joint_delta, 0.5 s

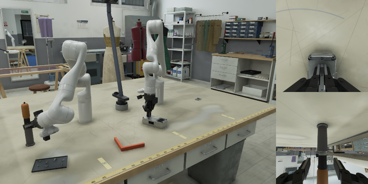R joints -25 58 11 84 35 89 33, 259 -690 135, -88 -23 -42, 26 -97 0, 59. L joints 51 36 5 107 -7 38 -60, 345 2 69, -2 -1 -100, -31 95 -1, 7. Camera 1424 -866 599, -78 56 -27, 58 81 0

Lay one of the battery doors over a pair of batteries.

L498497500499500505502509
